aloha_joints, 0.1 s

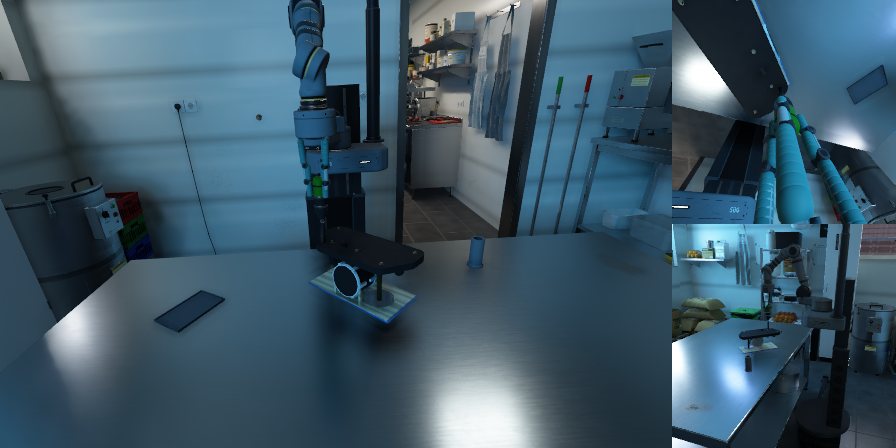R joints 24 -26 9 123 -15 56 -76, 480 -53 284, -1 0 -100, 89 -46 0, 35. Torso joints 813. Base. Camera 1292 -33 512, -93 2 -37, 4 100 -5
[0.416, -0.456, 0.165, 2.139, -0.263, 0.984, -1.318, 0.28, 0.813, 0.000, 0.000, 0.000]

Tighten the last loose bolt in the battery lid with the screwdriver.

[0.417, -0.455, 0.172, 2.142, -0.257, 0.973, -1.310, 0.00, 0.813, 0.000, 0.000, 0.000]
